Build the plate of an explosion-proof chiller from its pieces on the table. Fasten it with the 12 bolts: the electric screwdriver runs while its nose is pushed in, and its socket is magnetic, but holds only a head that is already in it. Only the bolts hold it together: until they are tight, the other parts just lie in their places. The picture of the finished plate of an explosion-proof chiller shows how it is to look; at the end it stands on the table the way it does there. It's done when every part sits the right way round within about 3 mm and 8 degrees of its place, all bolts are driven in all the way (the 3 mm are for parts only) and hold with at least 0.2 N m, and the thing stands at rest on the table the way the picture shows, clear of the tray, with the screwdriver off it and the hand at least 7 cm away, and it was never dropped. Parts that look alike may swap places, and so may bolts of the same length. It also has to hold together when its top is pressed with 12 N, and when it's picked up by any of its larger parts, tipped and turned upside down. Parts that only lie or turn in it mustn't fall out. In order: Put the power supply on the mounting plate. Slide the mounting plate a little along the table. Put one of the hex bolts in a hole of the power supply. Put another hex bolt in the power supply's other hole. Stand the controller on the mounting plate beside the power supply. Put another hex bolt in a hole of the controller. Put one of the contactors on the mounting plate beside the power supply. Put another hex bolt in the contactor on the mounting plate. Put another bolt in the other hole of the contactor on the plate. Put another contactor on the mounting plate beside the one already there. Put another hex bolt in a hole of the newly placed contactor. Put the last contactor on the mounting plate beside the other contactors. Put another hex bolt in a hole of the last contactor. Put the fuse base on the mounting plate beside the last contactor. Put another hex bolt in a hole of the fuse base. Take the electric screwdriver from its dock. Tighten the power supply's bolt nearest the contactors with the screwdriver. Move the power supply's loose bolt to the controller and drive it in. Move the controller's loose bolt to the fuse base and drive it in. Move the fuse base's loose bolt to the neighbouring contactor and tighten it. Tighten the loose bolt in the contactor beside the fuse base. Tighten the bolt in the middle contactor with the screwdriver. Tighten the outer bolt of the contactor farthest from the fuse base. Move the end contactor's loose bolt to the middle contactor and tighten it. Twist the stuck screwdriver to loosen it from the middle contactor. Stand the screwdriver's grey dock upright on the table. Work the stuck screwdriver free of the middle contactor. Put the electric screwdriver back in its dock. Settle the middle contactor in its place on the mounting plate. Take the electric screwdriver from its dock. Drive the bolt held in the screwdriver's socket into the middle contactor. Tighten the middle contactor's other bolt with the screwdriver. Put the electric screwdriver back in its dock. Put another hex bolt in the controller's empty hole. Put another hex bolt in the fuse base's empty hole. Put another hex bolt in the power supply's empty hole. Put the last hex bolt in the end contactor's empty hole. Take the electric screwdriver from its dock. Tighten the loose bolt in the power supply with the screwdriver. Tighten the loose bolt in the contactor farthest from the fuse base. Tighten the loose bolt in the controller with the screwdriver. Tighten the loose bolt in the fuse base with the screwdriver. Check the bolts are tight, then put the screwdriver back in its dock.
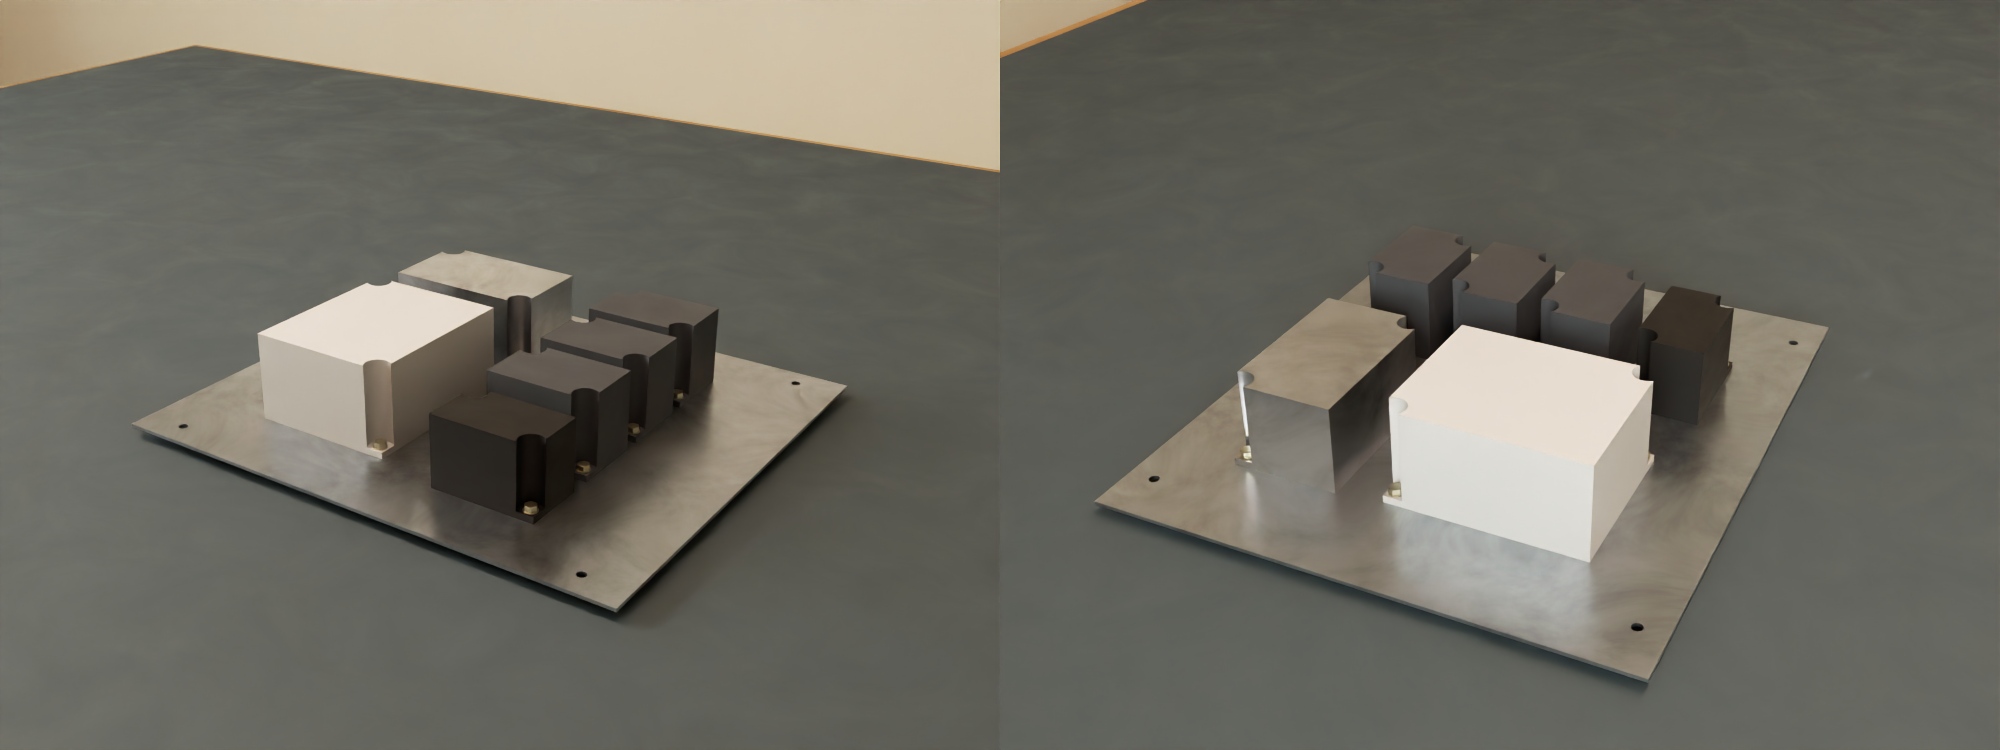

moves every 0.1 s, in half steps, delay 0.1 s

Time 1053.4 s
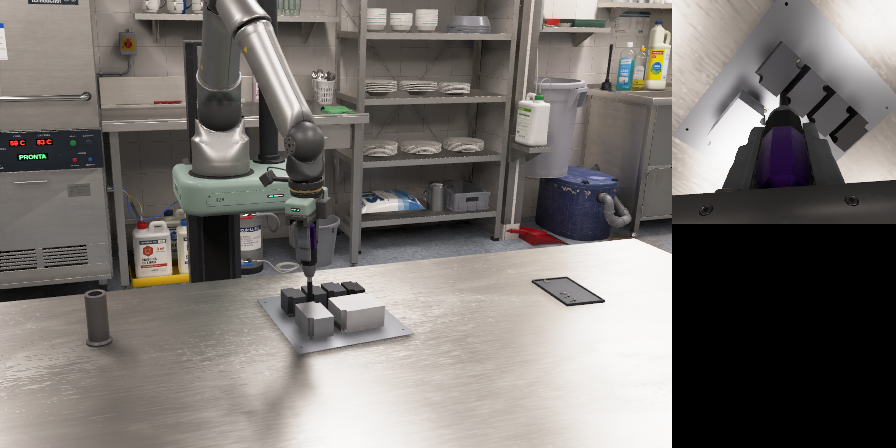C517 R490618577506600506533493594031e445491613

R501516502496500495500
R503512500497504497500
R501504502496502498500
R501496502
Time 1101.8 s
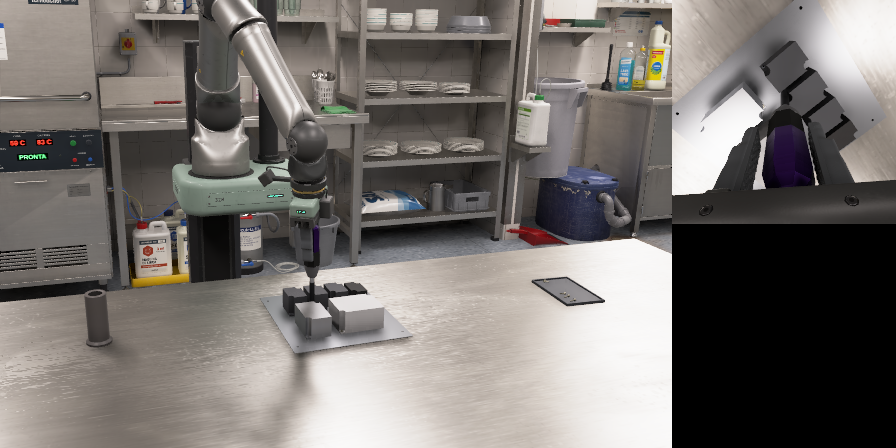C517 R491616575505599515521484597040e443494610

hold
hold
hold
hold
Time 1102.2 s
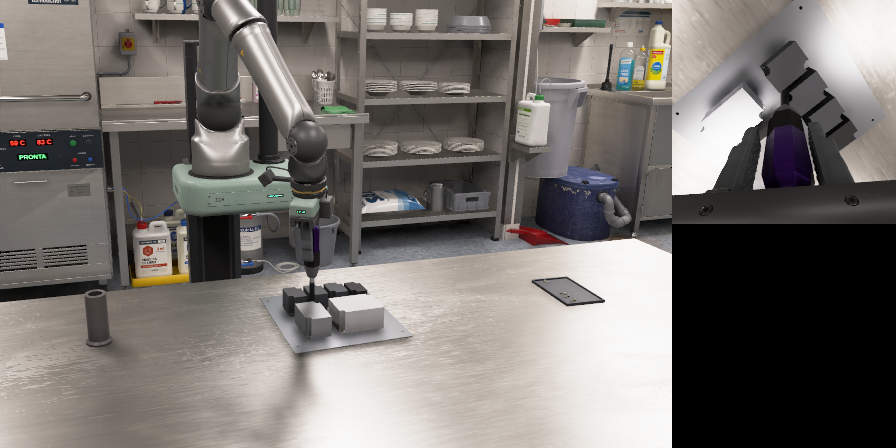C517 R491616575505599515521484597040e443494610

hold
hold
R500500500500498500505
R500502500498494501500
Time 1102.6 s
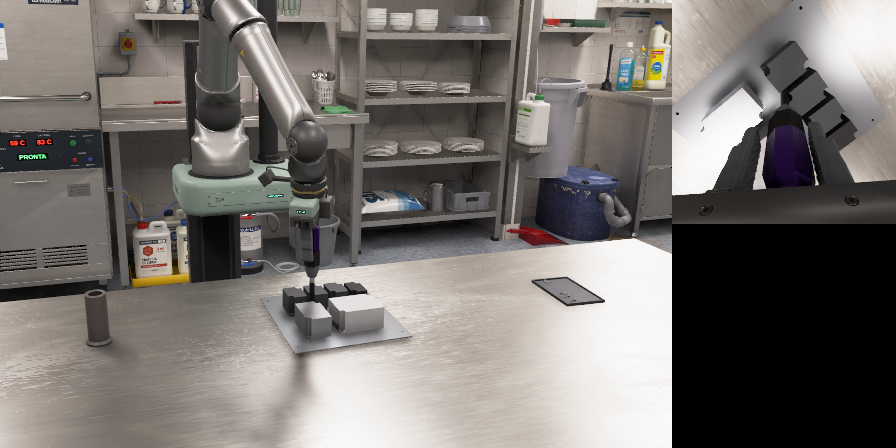C517 R491616575505599515521484597041e443494610

R501504502500492503497
R503504503500488503500
R503504500498486501500
R503504500498490501500
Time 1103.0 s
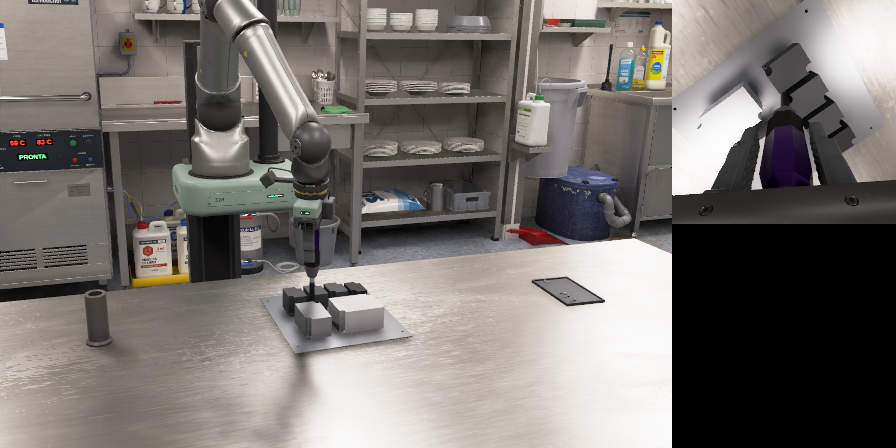C517 R491617575502599515513485598042e444495609

R501502502500494503500
hold
hold
hold
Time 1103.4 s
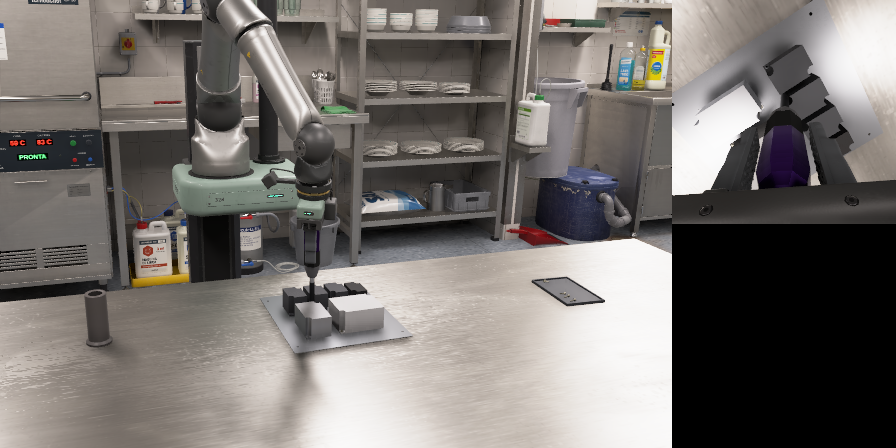C517 R491617575501599514510486599042e445495609

hold
hold
hold
hold
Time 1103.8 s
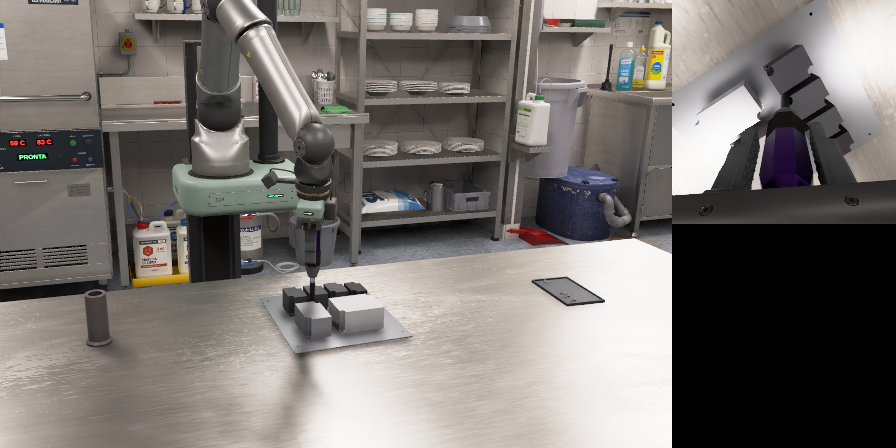C517 R491617575501599514510486599042e445495609

hold
hold
hold
hold
